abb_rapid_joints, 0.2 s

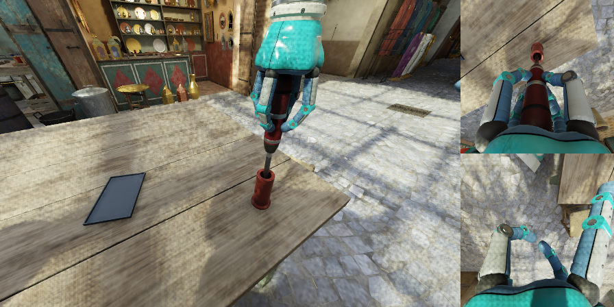R joints 58 79 -45 124 95 -96 63, 369 -324 277, 0 0 -100, 100 -9 0, 8, tips 0 -11 111, 96 0 109, 0 11 111, -95 0 110. L joints 91 18 -78 86 -89 85 48, 407 -35 220, -1 -1 -100, 80 -60 -1, 23, tips 0 18 122, 19 0 122, 0 -18 122, -16 0 123. Torso joints 482. Base. Head 7 37. Camera 163 11 330, 80 10 -60, 13 -99 0
T_ROB_R: MoveAbsJ [58.2,78.7,-45.4,124.0,95.3,-96.0,63.4], vmax, fine, tool0;
T_ROB_R: g_MoveTo 8.1;
T_ROB_R: Set_thumb [0.0,-10.6,111.2];
T_ROB_R: Set_index [95.8,0.0,109.0];
T_ROB_R: Set_middle [0.0,10.9,111.0];
T_ROB_R: Set_ring [-94.9,0.0,109.8];
T_ROB_L: MoveAbsJ [90.9,17.8,-77.7,85.6,-88.6,84.8,48.1], vmax, fine, tool0;
T_ROB_L: g_MoveTo 22.7;
T_ROB_L: Set_thumb [0.0,18.3,122.0];
T_ROB_L: Set_index [19.1,0.0,122.4];
T_ROB_L: Set_middle [0.0,-17.7,122.0];
T_ROB_L: Set_ring [-16.0,0.0,122.5];
Set_torso [482.1];
Set_base [0.0,0.0,0.0];
Set_head [7.2,36.7];

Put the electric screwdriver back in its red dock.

T_ROB_R: g_MoveTo 8.3;
T_ROB_R: Set_thumb [0.0,-10.4,110.7];
T_ROB_R: Set_index [95.8,0.0,108.4];
T_ROB_R: Set_middle [0.0,11.5,111.6];
T_ROB_R: Set_ring [-96.5,0.0,108.8];
T_ROB_L: MoveAbsJ [88.6,16.8,-79.8,85.1,-91.0,82.5,48.1], vmax, fine, tool0;
T_ROB_L: g_MoveTo 7.7;
T_ROB_L: Set_thumb [1.0,-6.9,105.6];
T_ROB_L: Set_index [-16.8,4.0,96.4];
T_ROB_L: Set_middle [6.0,12.8,100.8];
T_ROB_L: Set_ring [14.0,5.0,100.5];
Set_head [7.1,36.7];
